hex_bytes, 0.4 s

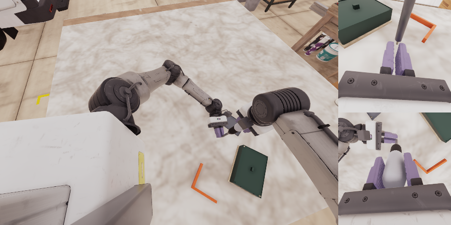R 286 402 140, 19 98 8, 41 -1 -91, 34. L 283 621 150, 10 14 -98, -99 0 -10, 8. Base. Camera 1455, 0 91 42, 100 0 0

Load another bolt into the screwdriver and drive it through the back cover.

80C8057B8800800800DB47FC800803800800800E7E800800800
